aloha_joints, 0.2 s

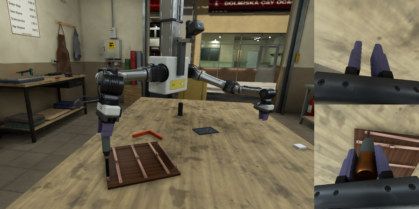R joints 92 93 -90 65 78 -89 -103, 317 -823 970, -5 -19 -98, -97 25 0, 30. L joints 67 25 -63 61 64 -94 87, 663 227 844, 0 0 -100, -83 55 0, 20. Torso joints 273. Base. Camera 854 -1177 1235, -62 75 -25, 77 64 2
[1.173, 0.439, -1.105, 1.073, 1.119, -1.640, 1.517, 0.21, 1.606, 1.622, -1.576, 1.138, 1.359, -1.548, -1.799, 0.32, 0.273, 0.000, 0.000, 0.000]

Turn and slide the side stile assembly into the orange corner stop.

[1.173, 0.440, -1.105, 1.074, 1.119, -1.640, 1.517, 0.21, 1.604, 1.623, -1.577, 1.139, 1.359, -1.547, -1.796, 0.00, 0.273, 0.000, 0.000, 0.000]
